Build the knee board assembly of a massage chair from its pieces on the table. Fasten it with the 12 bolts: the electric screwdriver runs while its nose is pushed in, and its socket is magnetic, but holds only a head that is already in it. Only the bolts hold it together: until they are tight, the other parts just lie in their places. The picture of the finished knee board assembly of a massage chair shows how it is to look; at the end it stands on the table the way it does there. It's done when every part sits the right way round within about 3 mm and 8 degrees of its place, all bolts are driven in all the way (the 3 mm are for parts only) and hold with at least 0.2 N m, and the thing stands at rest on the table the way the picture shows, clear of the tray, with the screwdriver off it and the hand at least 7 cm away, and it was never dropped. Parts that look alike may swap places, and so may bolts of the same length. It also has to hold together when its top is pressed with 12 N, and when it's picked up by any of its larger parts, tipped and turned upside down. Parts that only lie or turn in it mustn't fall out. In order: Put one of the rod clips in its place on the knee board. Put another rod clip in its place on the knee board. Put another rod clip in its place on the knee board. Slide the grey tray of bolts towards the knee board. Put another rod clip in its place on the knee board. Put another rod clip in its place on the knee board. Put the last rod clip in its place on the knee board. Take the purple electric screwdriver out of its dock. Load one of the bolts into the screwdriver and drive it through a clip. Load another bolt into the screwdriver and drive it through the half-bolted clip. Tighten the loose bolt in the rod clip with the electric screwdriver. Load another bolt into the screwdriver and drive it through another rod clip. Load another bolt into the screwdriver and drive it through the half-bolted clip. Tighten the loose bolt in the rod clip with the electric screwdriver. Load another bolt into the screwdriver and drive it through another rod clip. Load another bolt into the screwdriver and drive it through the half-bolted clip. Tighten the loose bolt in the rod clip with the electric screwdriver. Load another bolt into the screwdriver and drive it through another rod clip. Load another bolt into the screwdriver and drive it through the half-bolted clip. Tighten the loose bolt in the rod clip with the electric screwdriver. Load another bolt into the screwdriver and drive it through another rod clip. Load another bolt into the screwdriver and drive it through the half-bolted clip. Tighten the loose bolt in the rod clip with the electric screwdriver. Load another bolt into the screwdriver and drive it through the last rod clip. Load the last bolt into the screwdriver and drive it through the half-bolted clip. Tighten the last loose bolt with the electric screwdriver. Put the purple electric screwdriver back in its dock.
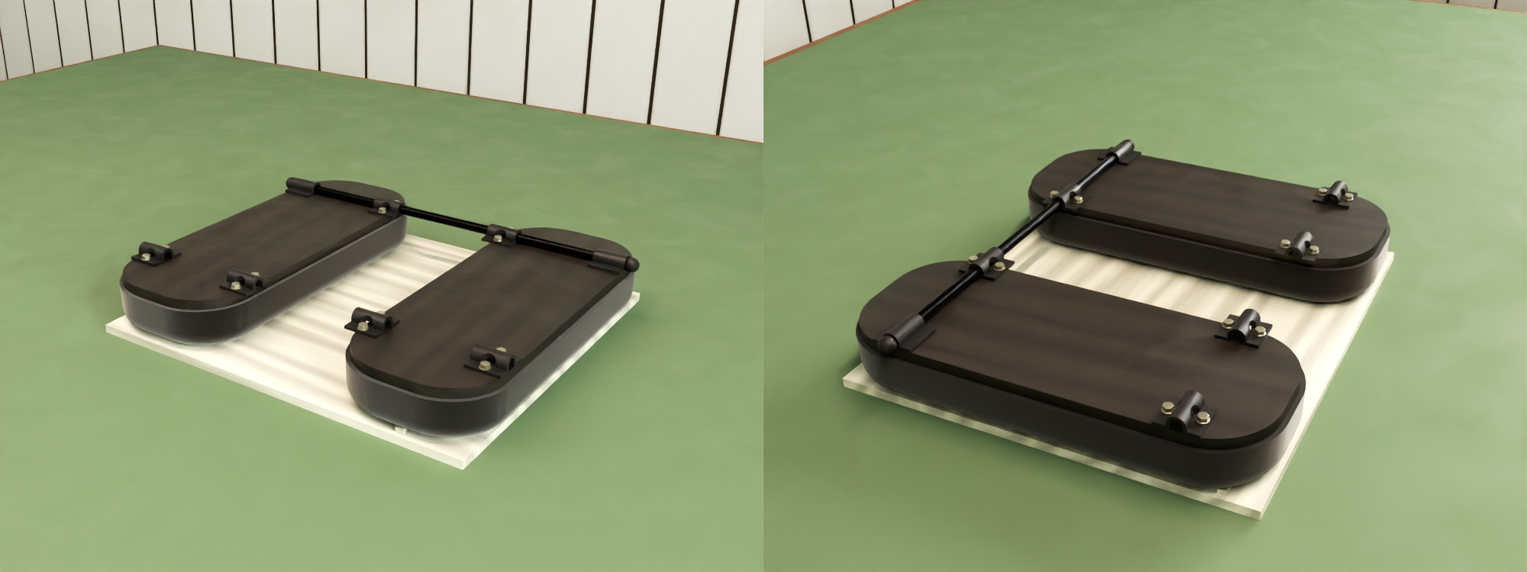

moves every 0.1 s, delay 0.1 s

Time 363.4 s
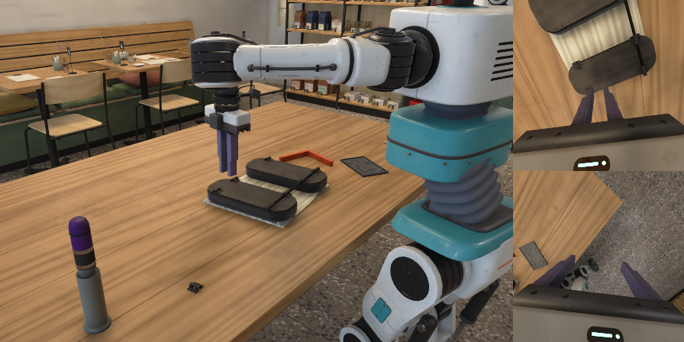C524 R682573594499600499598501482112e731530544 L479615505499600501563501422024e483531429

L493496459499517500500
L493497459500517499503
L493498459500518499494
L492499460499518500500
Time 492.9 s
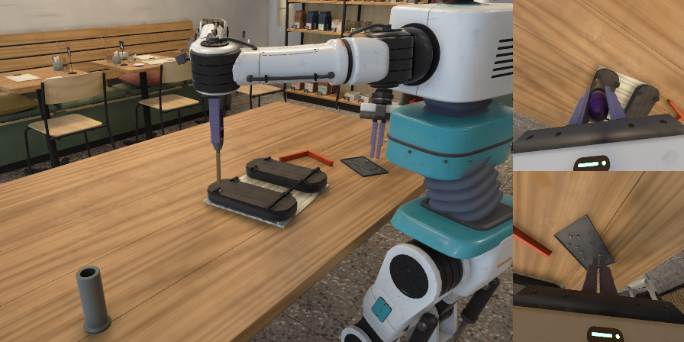C524 R597631576484592464592500461006e681562583 L473593512499600500506500600032e481533438

R499501496500526501500
R500501496500526500500
R500501496499525500500
R500501497499524500500
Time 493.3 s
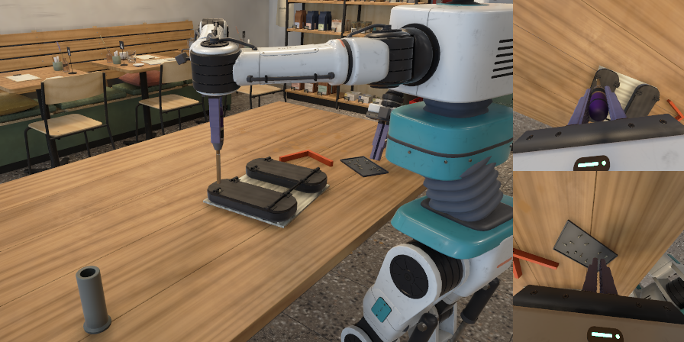C524 R596632574471592473570501428006e690560580 L473593512499600500506500600032e481533438

R499502497500521500500
R500502497500517500500
R501504497500512500500
R501507499500507500500
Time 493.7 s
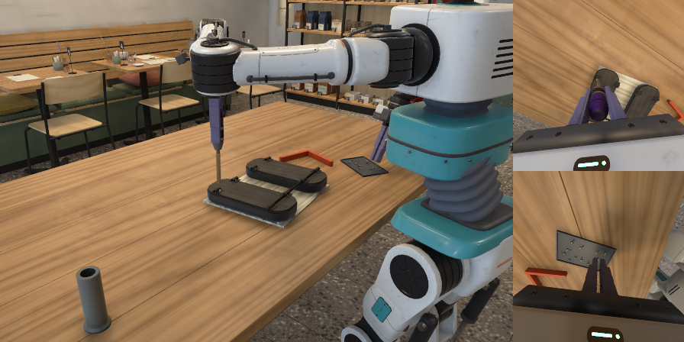C524 R596633573464592482546501411006e694560578 L473593512499600500506500600032e481533438

R501508499500503500500
R501504499500501500500
hold
R500500500
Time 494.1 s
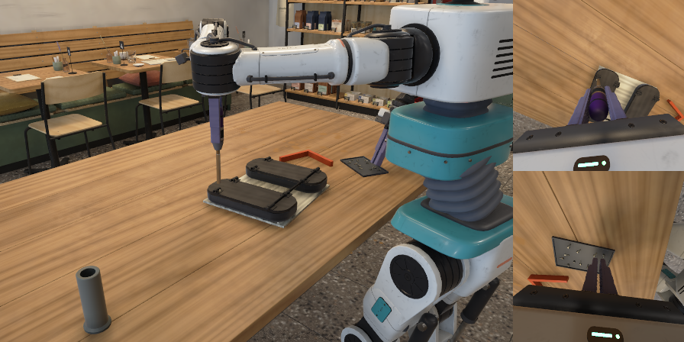C524 R596635573464592484542501409006e695561578 L473593512499600500506500600032e481533438

hold
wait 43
R500495500500497500500
R501491500500492500500
R501490499500485500500
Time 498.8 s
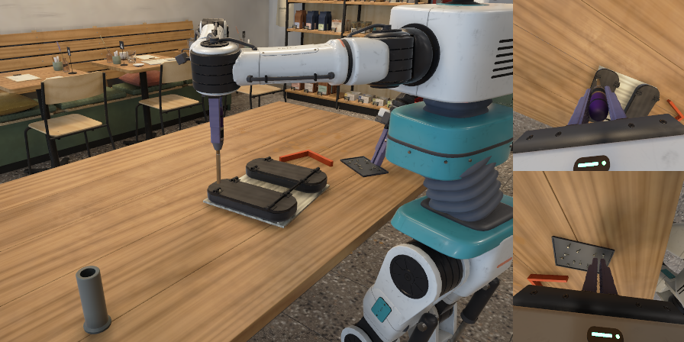C524 R596634572464592483544501410006e694561578 L473593512499600500506500600032e481533438

R501492499500478500500
R501493499500474500500
R502493498500472500500
R502493498500471500500
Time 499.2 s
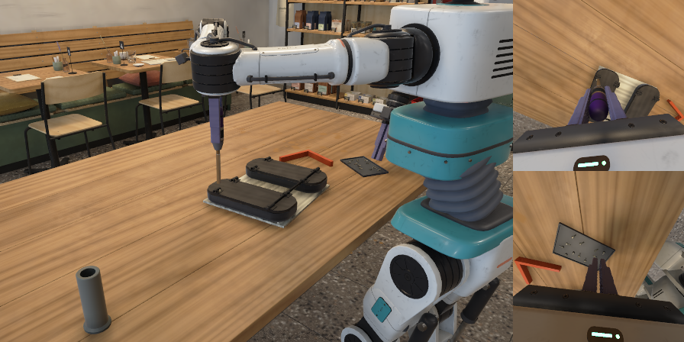C524 R597630572472592472572501431006e689560581 L473593512499600500506500600032e481533438

R502494499500471499500
R502494500500471499500
R502493501500471500500
R503493502500471500500e477496509
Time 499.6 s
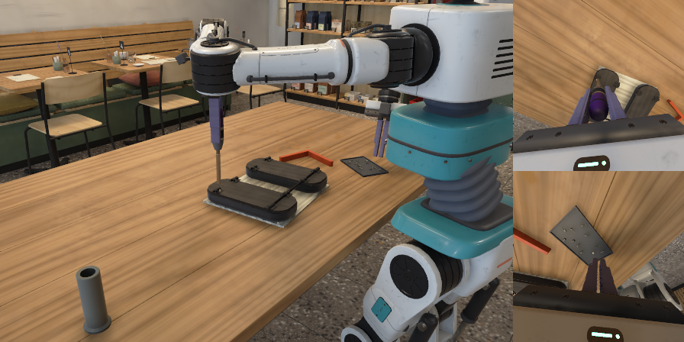C524 R598627572487592462595500468006e679560585 L473593512499600500506500600032e481533438

R503494503500471500500
R502496505500471500500
R502498505500471500500
R502501505501471500500
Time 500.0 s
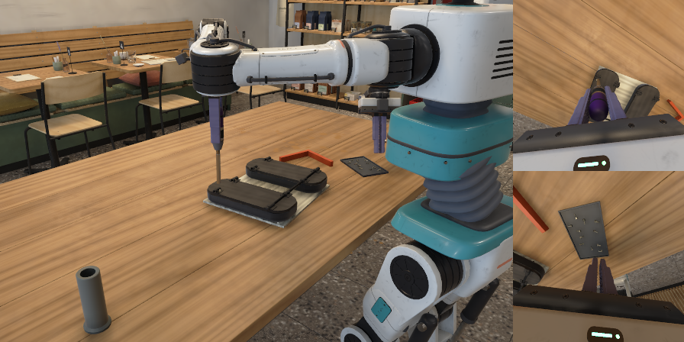C524 R599625573504592460599501512006e669559587 L473593512499600500506500600032e481534438

R502504505501471500500
R502506505500471500500
R502506505500471500500
R502506504500471500500
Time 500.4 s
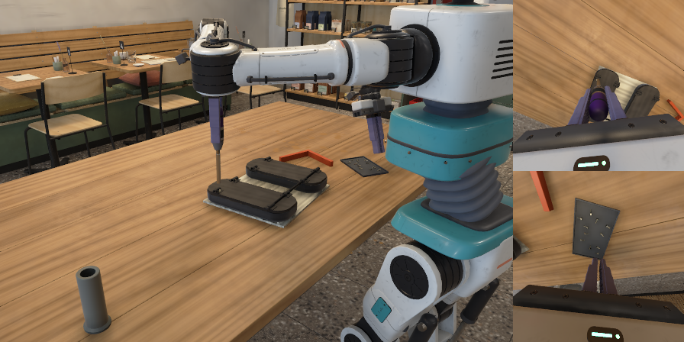C524 R600627576521592466585501553006e659559588 L473593512499600500506500600032e481534438

R502506503500471500500e484496501
R502506503500472500500
R502507503501472501500e487493501
R501507503501473501500e488489503
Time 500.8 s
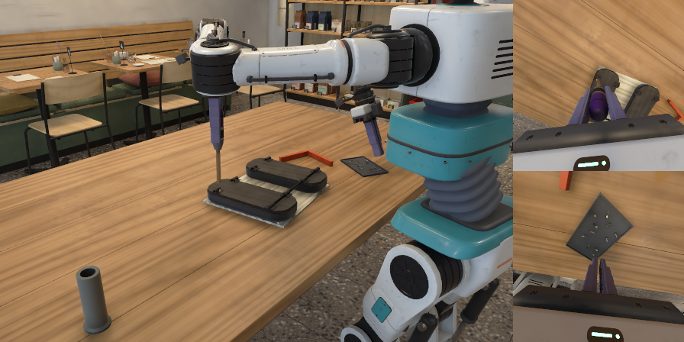C524 R601629577532592476559501581006e654558588 L473593512499600500506500600032e481534438

R501506503500475500500
R500506503500480500500
R500506502500484500500
R501507501500489500500
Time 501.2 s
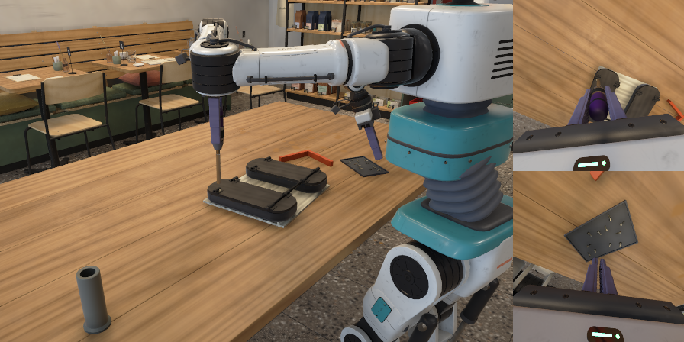C524 R601632579538592490525500597006e649555589 L473593512499600500506500600032e481534438

R500508500500494500500
R500506500
hold
hold
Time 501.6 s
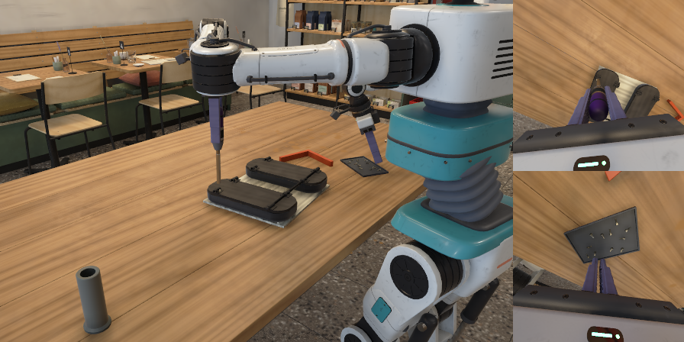C524 R601635579539592494514500599006e648556588 L473593512499600500506500600032e481534438

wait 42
R500501500500499500500
R500502499500495500500
R501503497500490500500
R501503497500487500500
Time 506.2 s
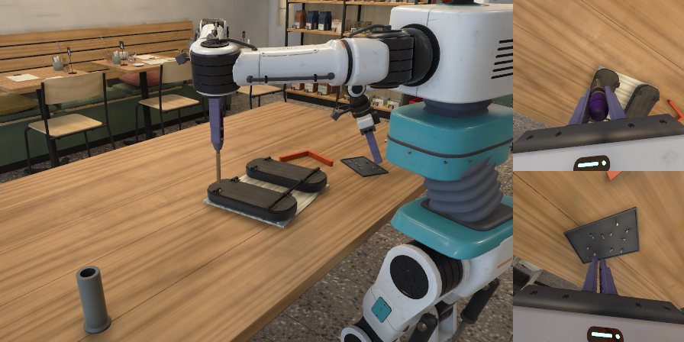C524 R602636579540592496509500600006e648557588 L473593512499600500506500600032e481534438

R500503497500486501500e496493502
R500504496500486500500e494488503
R500504497500488500500
R500505498500492500500
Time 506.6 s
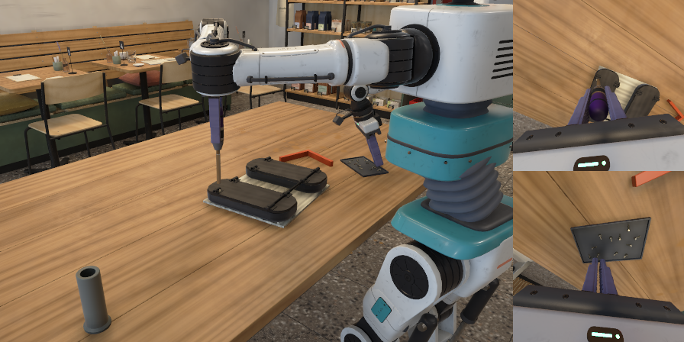C524 R602637577540592505488500599006e645554589 L473593512499600500506500600032e481534438

R501507499
R501505500e499499500
hold
hold
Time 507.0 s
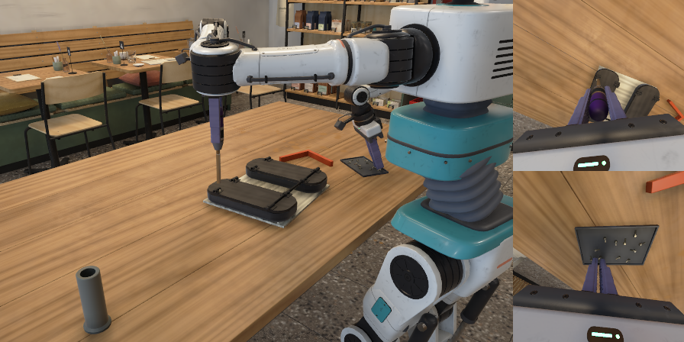C524 R602639577539592506484500599006e645554589 L473593512499600500506500600032e481533438

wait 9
R500501500500500500494
hold
hold
hold
hold
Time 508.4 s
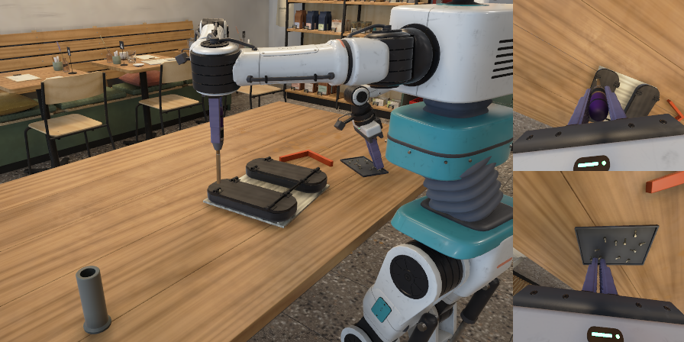C524 R602639577539592506483500599000e645554589 L473593512499600500506500600032e481533438

R501501500
hold
hold
hold
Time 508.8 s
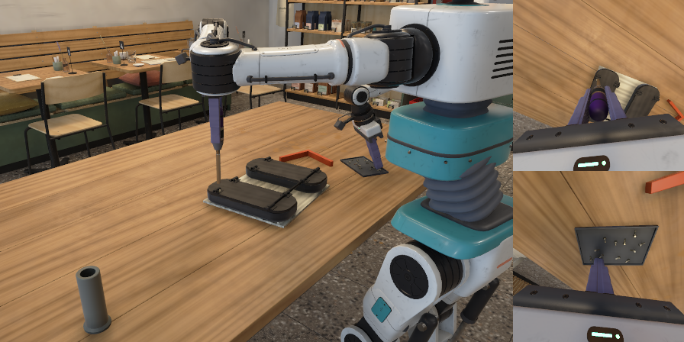C524 R602639577539592506483500599000e645554589 L473593512499600500506500600032e481533438

hold
hold
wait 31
R501501500500501500514
R501501500500501500509
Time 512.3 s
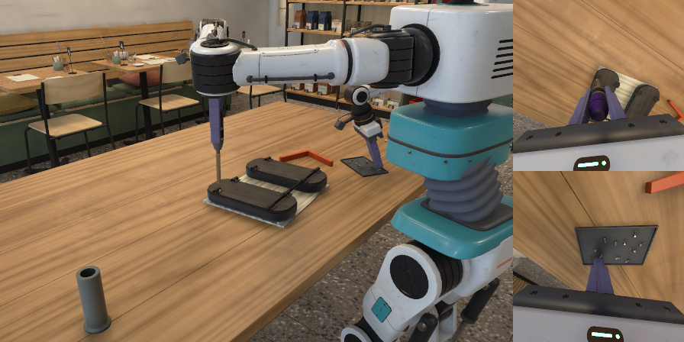C524 R602639577539592506484500599000e645554589 L473593512499600500506500600032e481533438

hold
hold
hold
hold
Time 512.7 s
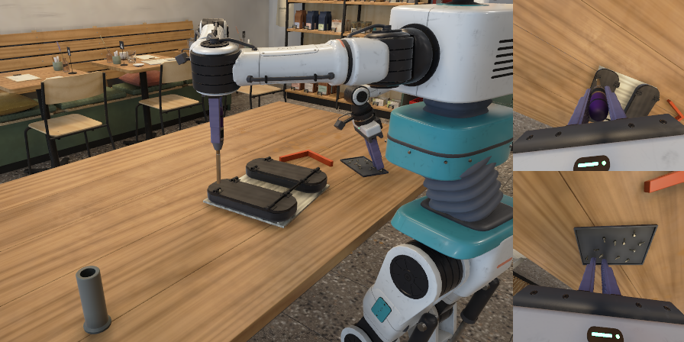C524 R602639577539592506484500599008e645554589 L473593512499600500506500600032e481533438

hold
hold
hold
hold
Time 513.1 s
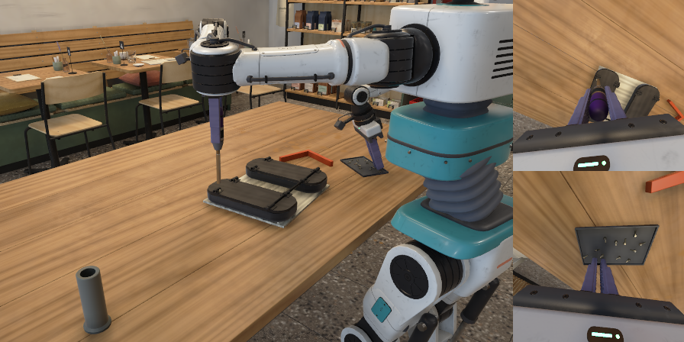C524 R602639577539592506484500599008e645554589 L473593512499600500506500600032e481533438

hold
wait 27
R500497501
R500489500500502500500
R500485499500509500500
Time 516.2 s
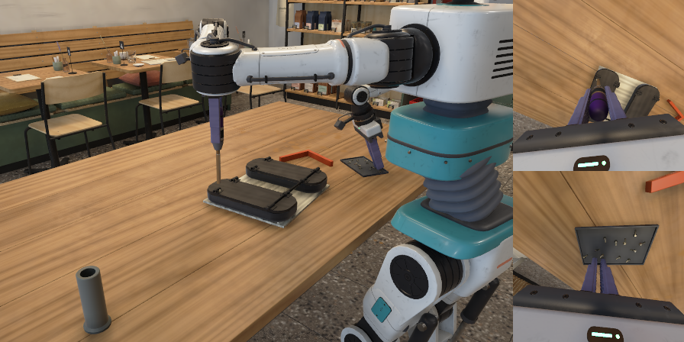C524 R602638577539592506485500599008e645553589 L473593512499600500506500600032e481533438

R500488498500520501500
R499492498500528501500
R499494497500531501500
R499495497500533501500
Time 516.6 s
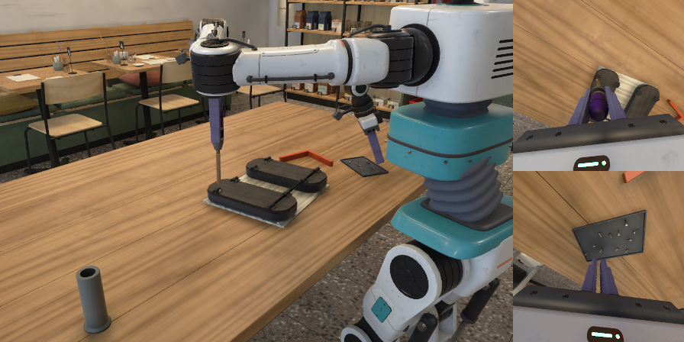C524 R602634576538592496511500599008e648553589 L473593512499600500506500600032e481533438

R499496497501533501500
R498496497501533501500e516499501
R497496497501533502500
R497495498501533502500
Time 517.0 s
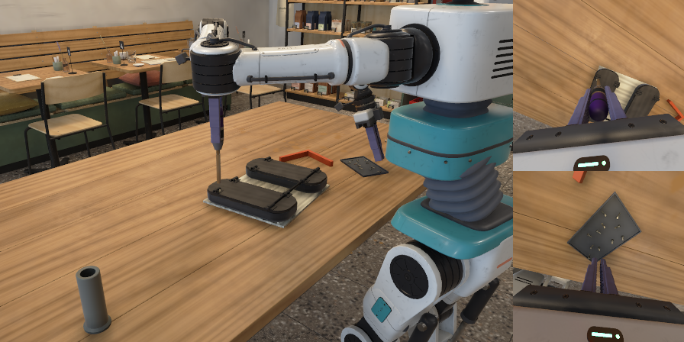C524 R601631574528593477562500578008e656553590 L473593512499600500506500600032e481533438

R497495498501533501500
R496495498501533500500
R496496498501533500500
R496496498501533501500e522497499
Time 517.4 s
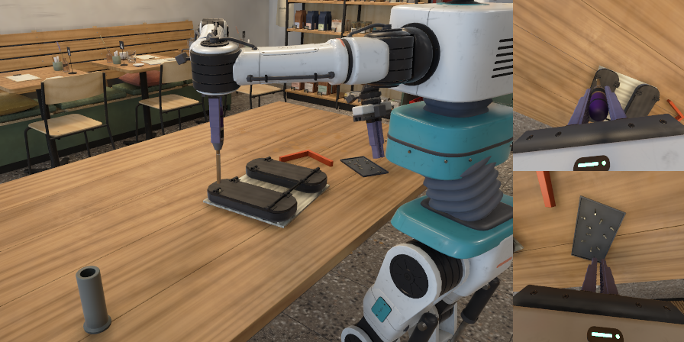C524 R599629573513594468592500539008e665554590 L473593512499600500506500600032e481533438

R496495500501533501500
R495495501501533500500
R495496500501533500500
R495497500501533500500
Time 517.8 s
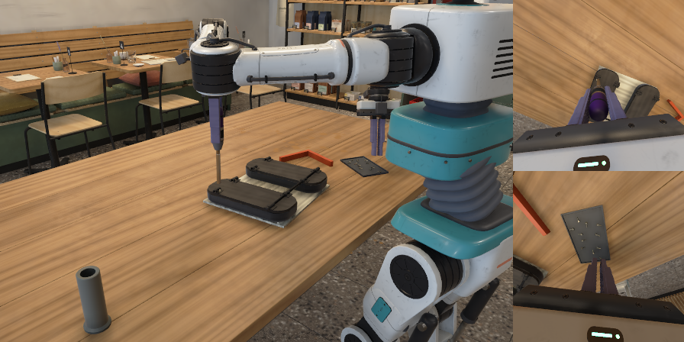C524 R597627573496595468599500489008e674553589 L473593512499600500506500600032e481533438

R495497501501533500500
R494497501501533499500
R493498502501533499500
R494500502501533499500e510497498
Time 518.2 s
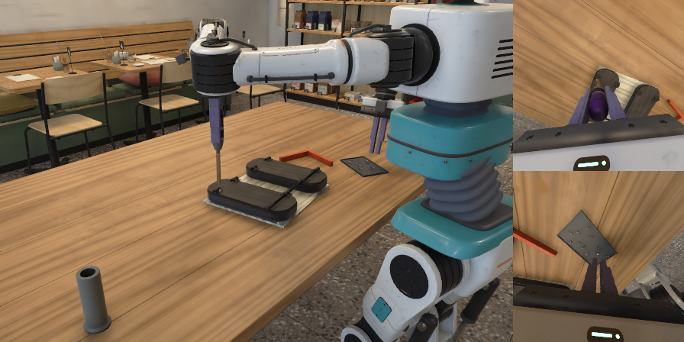C524 R594626573482595475582501443008e681553587 L473593512499600500506500600032e481533438

R494501502501533499500
R495502503500533499500
R496504502500533499500
R496505503501533499500
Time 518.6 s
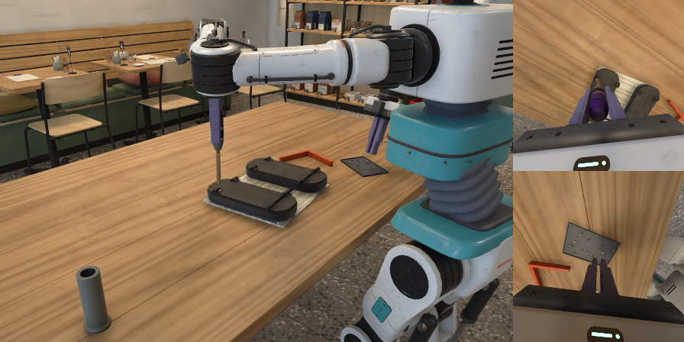C524 R591627575474596487544500410008e684553586 L473593512499600500506500600032e481534438

R496504503500533499500
R497504503500533499500
R499504503500534499500
R500505503500534499500
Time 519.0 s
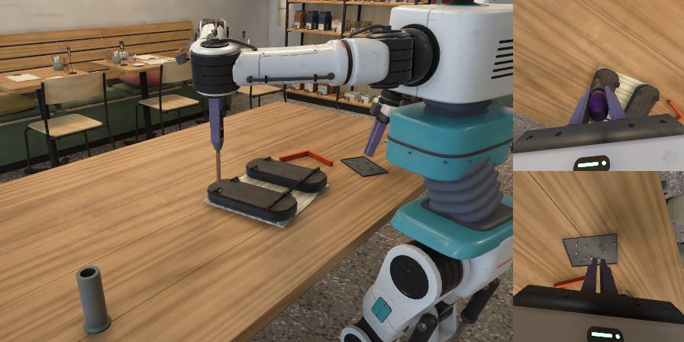C524 R590629576473596501496501400008e682557585 L473593512499600500506500600032e481534438

R501506503499533498500
R501506503499533498500
R501505503499533499500e487509500
R501505503500532499500
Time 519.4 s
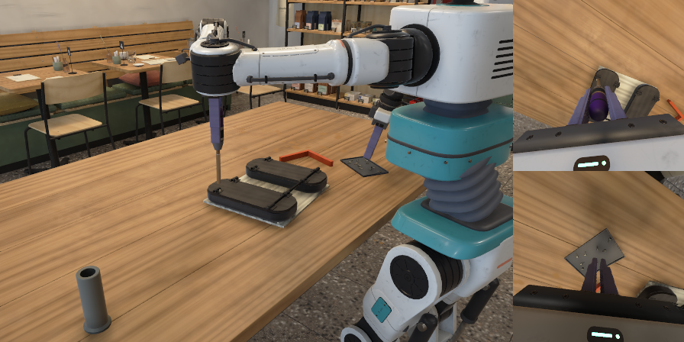C524 R590631578479597513448500414008e677561585 L473593512499600500506500600032e481534438

R502505503500530499500
R502505501499526500500
R502505501499522500500
R501506501499516499500
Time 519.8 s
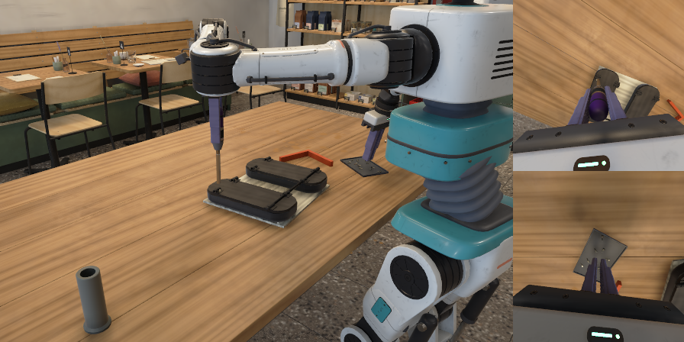C524 R591633579486597519418500443008e673566584 L473593512499600500506500600032e481534438

R501507501500509500500
R501506500500504500500
R501504500500502500500
R500501500
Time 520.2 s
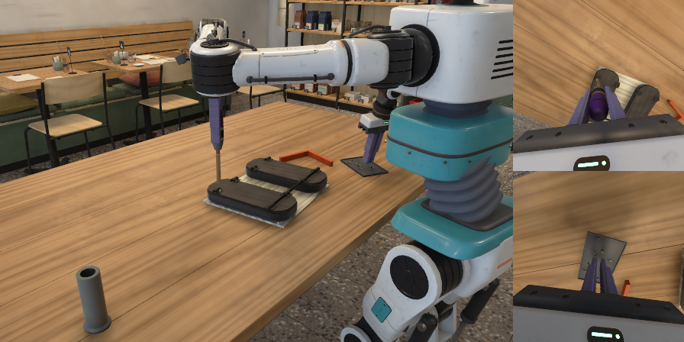C524 R591636579490597520411500454008e672568583 L473593512499600500506500600032e481534438

hold
hold
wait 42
R500503495500501500500
R500507490500502500500
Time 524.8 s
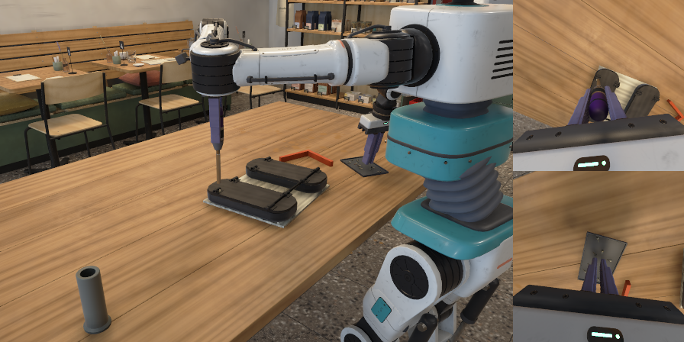C524 R591636579490597521411500455008e671568583 L473593512499600500506500600032e481534438

R500510491
R500510496
R500506499
R500503500
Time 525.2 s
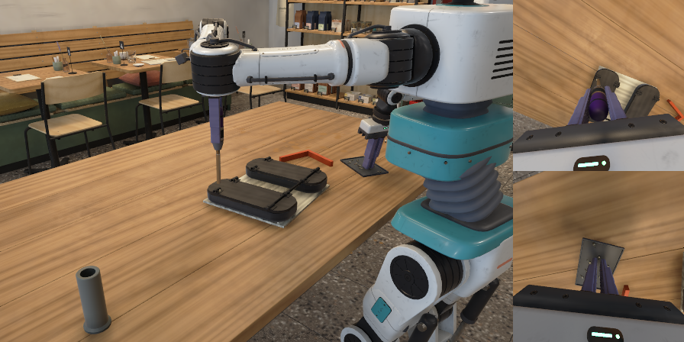C524 R591640576490597521410500456008e671570581 L473593512499600500506500600032e481534438

hold
hold
hold
hold
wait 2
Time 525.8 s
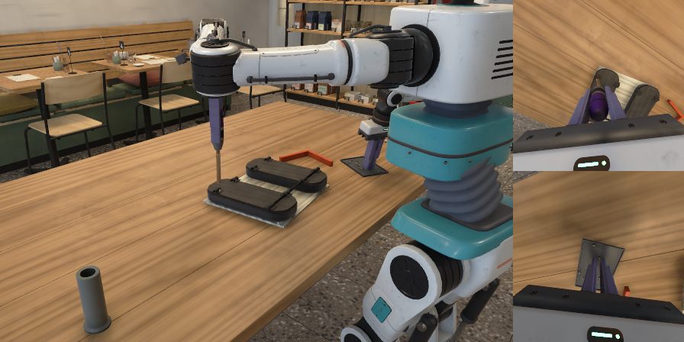C524 R591640576490597521410500456008e671571582 L473593512499600500506500600032e481534438

hold
hold
hold
hold
hold
R500501500500500500492
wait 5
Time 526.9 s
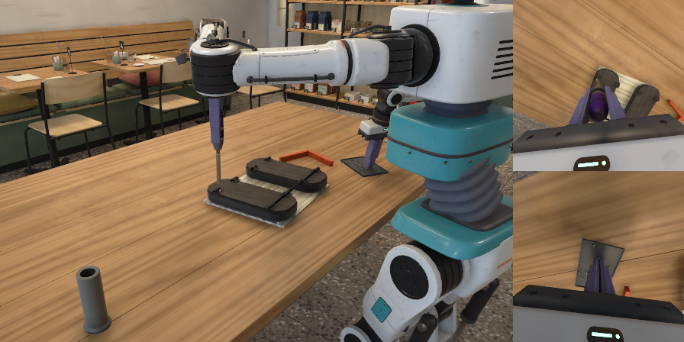C524 R591640576490597521410500456002e671571582 L473593512499600500506500600032e481534438

hold
hold
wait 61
R500496500
R500488500
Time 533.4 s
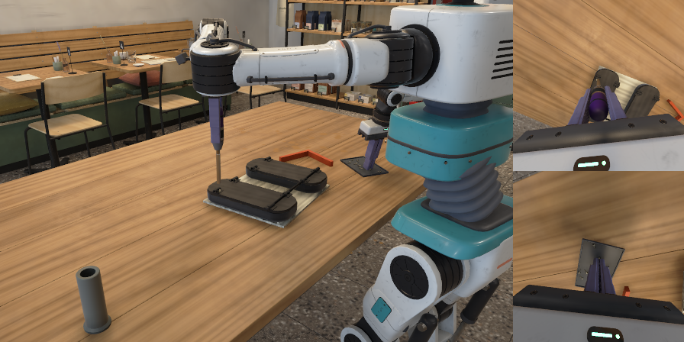C524 R591640576490597521410500456002e671571581 L473593512499600500506500600032e481534438

R499479499499493500500
R497474497498482499500e501482509
R495475497498474498500
R493481496497469497500
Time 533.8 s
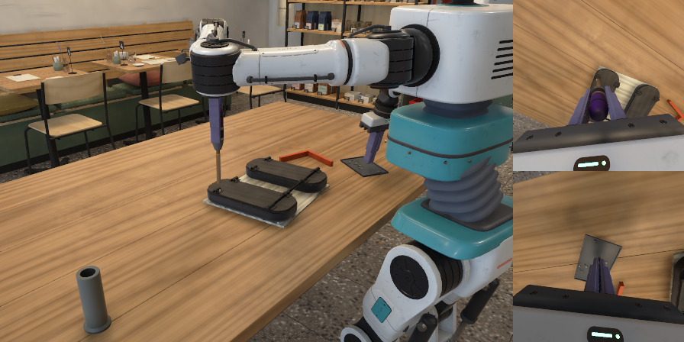C524 R590630575488598517419500441002e671564585 L473593512499600500506500600032e481534438

R492485496497467496500
R492487496497467496500
R491489496497467495500
R490490495498467495500
